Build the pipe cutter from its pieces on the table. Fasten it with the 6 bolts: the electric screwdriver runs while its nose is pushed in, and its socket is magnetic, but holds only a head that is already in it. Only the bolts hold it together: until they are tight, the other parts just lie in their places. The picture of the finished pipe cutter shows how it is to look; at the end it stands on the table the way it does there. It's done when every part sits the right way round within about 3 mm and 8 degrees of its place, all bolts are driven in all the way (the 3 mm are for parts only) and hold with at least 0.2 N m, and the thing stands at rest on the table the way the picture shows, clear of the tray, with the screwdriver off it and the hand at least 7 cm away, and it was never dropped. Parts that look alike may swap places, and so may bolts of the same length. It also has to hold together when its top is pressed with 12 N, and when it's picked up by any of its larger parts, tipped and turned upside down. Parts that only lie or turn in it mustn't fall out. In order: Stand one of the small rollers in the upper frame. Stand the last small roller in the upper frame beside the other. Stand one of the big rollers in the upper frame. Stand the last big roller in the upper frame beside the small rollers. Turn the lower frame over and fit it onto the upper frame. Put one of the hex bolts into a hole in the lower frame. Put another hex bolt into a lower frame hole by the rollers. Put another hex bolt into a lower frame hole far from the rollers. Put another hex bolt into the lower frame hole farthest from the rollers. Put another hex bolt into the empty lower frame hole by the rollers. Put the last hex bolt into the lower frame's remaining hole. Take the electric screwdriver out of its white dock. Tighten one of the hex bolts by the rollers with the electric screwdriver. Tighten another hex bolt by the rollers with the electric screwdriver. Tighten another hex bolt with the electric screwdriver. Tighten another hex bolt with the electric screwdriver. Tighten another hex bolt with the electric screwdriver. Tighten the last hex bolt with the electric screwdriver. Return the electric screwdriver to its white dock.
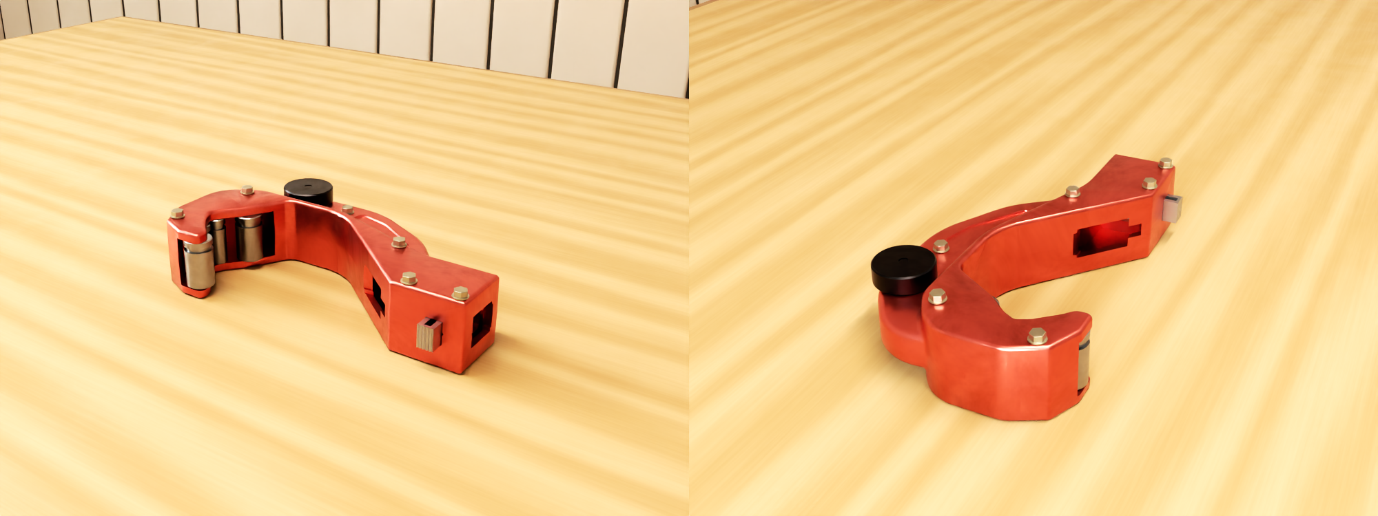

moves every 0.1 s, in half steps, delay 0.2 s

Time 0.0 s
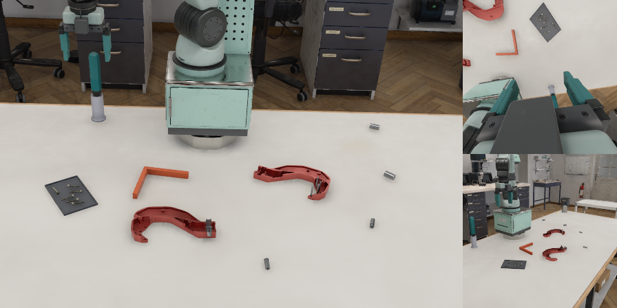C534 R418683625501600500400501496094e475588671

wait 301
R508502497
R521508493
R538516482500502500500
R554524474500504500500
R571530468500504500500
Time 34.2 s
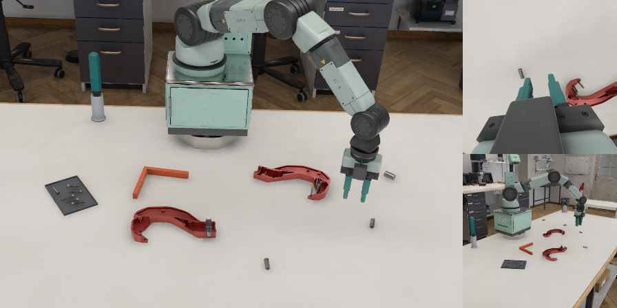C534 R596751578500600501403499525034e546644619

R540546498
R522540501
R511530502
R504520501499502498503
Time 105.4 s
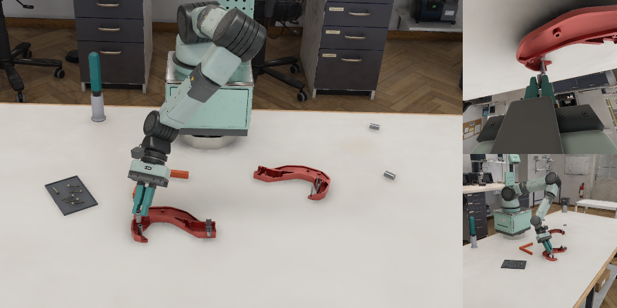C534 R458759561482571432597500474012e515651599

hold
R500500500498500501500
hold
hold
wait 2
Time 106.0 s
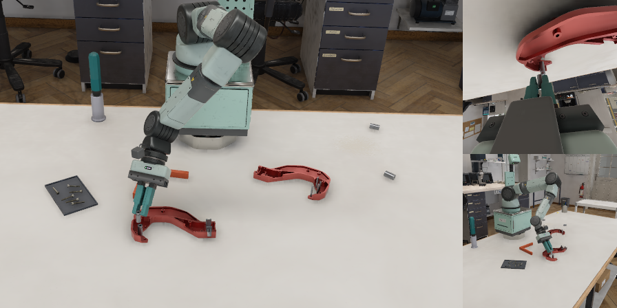C534 R458759561482570432597500474012e515651599

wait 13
R503500501
R503502503
R503506503
R501510504
R503512501
R503512501
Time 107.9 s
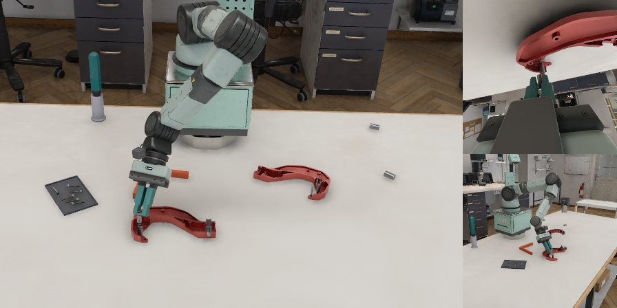C534 R458760561482570432597500474012e516652599

R503512501
R502512499
R501512497
R499512498
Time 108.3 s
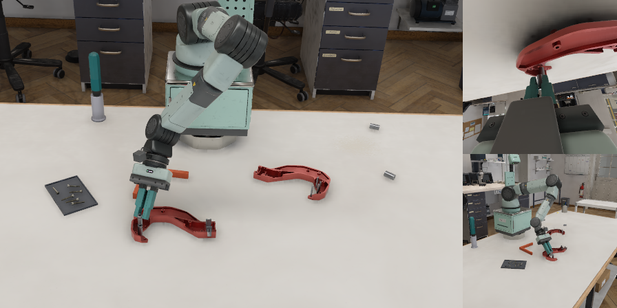C534 R459763561482571432597500474012e516654598

R499510498
R499508498
R500508500
R498506501
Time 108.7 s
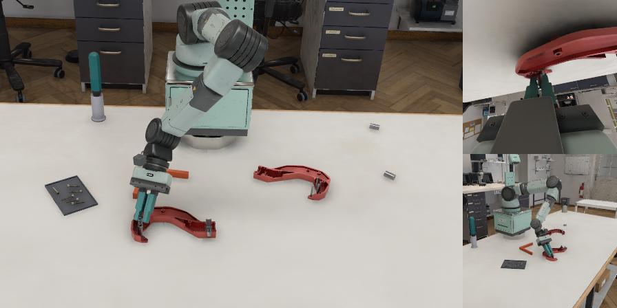C534 R459765561482570431597500474012e516657598

R499504498
R499504498
R500506500
hold
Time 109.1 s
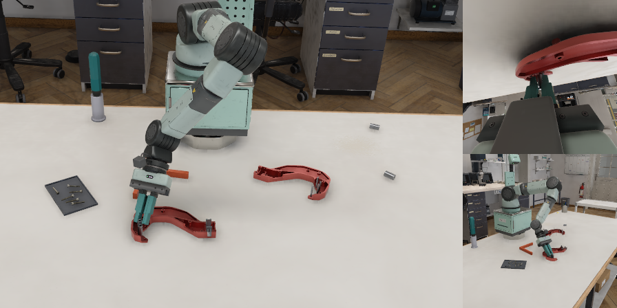C534 R458766561482570431597500474012e516658597

R498502501e490498497
R498502501
hold
R500502500
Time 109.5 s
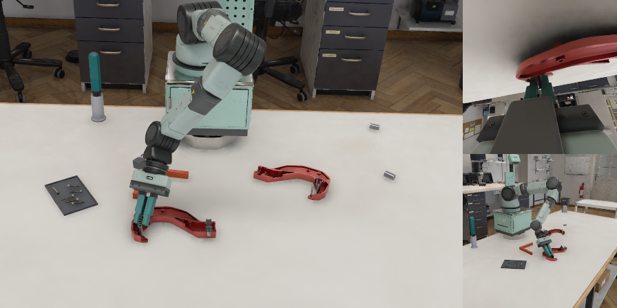C534 R458767561481570431597500474012e516659597

R500502500
R502502499
hold
hold
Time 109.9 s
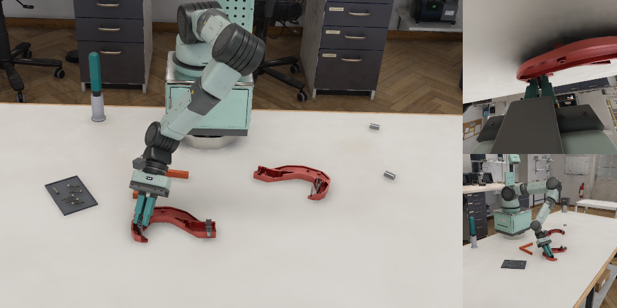C534 R458768561482570432597500474012e515659597

hold
R500502500
hold
R500500500
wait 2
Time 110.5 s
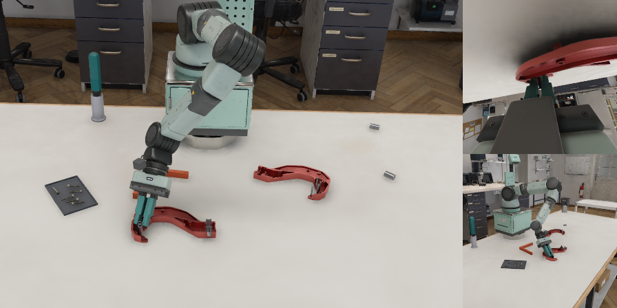C534 R458768561482570431597500474012e515659597

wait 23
R501500502500500500515
R501500502500500500505
hold
R498500501500500500495
hold
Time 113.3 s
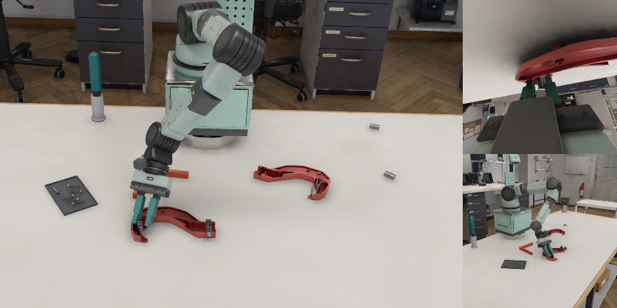C534 R458768561482570431597500474017e515659597

hold
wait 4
R500500500500500500503
R500500500500500500503
R500500500500500500503
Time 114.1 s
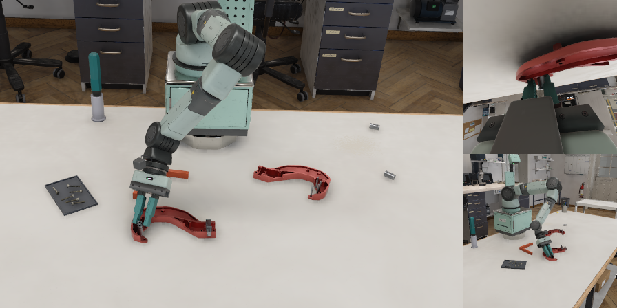C534 R458768561482570431597500474019e515659597

R500500500500500500495
hold
hold
hold
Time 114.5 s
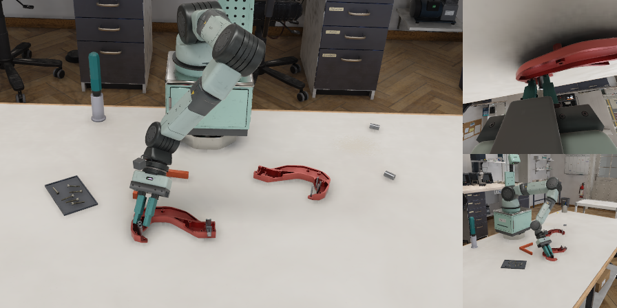C534 R458768561482570431597500474017e515659597

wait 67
R500490500
R500476500
R500460500
R499448503
R510444509504504499500
R529446515508512497500
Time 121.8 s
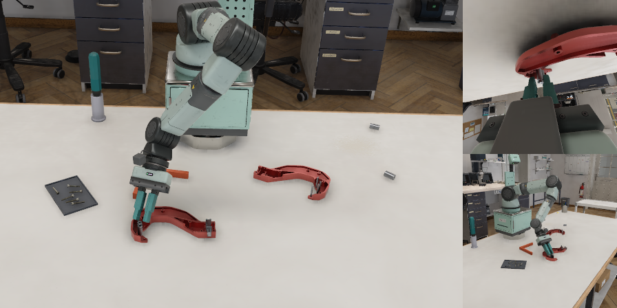C534 R458764561482570431597500474017e516654598

R551460524511522496500
R572478534515530495500
R585492542517534494500
R586496545518536491500
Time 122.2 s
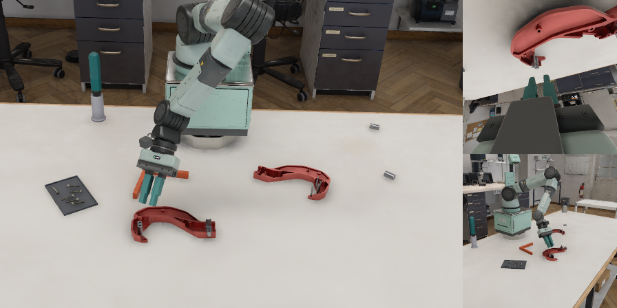C534 R464752564477574437594500466017e521640606

R588498549517538489500
R590500550517538488500
R593504552517536488500
R588504551517534488500
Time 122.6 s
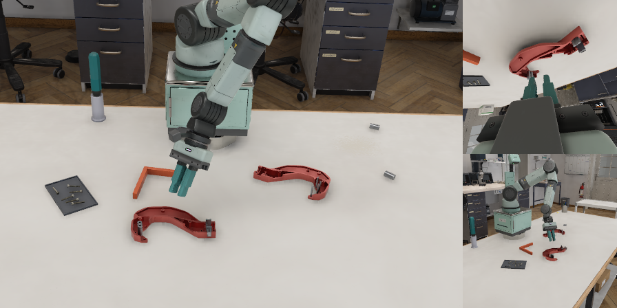C534 R483751574468583454582499442017e536630620

R588502551514534486500
R590498550514534485500
R590496550513534483500
R589498553512534481500e510482535
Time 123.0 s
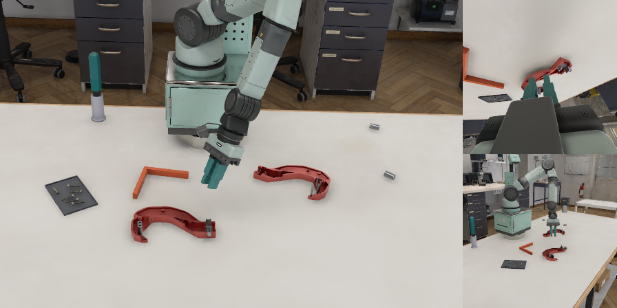C534 R503751585467590473564500423017e544626632

R585500554510532481500
R586502556510530481505
R584504557508530480500
R582506558508528480500
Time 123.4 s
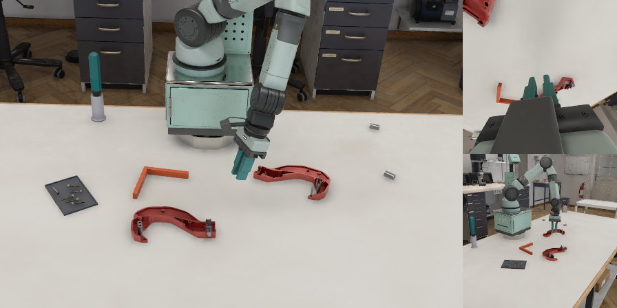C534 R522751597475596488542500409017e547622640

R581504560506526481497
R584500563505526479500
R585502565505526479500
R584504563503526480500
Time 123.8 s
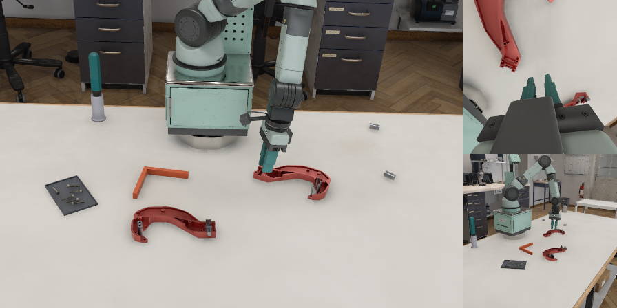C534 R541752609487599497522500402022e548619645

R582502562501524478500e495490510
R580498563501522478503
R579498565501520478500
R581500566499520479503
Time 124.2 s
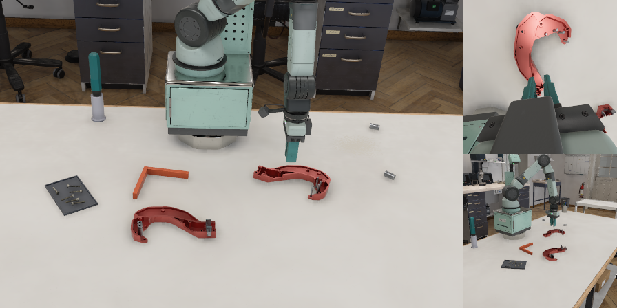C534 R557752621500600500505500400019e547616648

R579502565499518479500
R577502566499516479500
R577500568496516478500
R580500575496516478503
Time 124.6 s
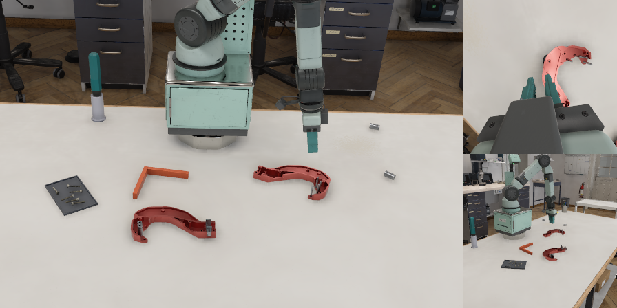C534 R575752636515599498489500401023e545616645

R576500577496512478500
R569500575496510478500e532544489
R570500577496508478500
R571500579495508481503
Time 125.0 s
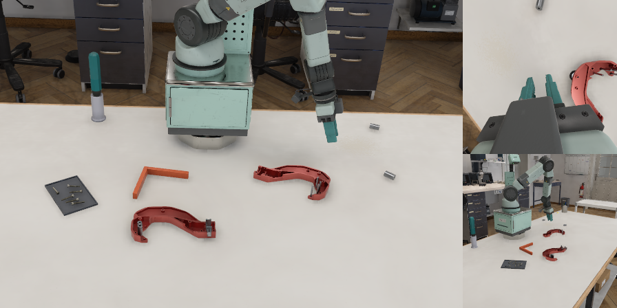C534 R593752653531595492477500403026e547623638

R564500579495506481500e550542533
R563500580494506479500
R563502580493506479500
R566502583493506481504
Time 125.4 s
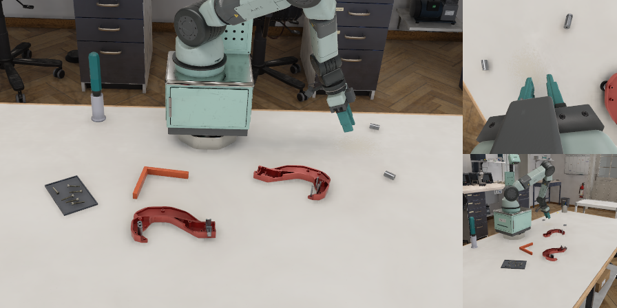C534 R607752668543590487471500404029e557632642

R567500580493506481500e548544563
R566498578493506481500
R560506572493506481500
R553518564494504483500
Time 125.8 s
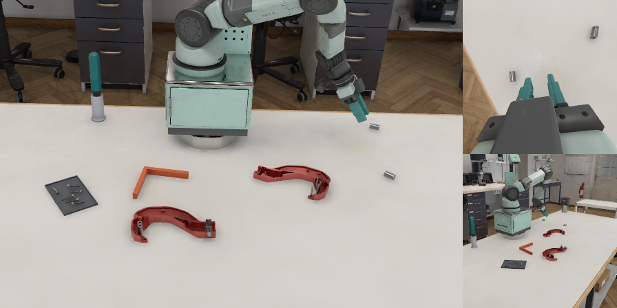C534 R621753685554582480466500406033e568641654

R539532550495504487500
R522542532497502492505
R511538517499500496500
R503528508
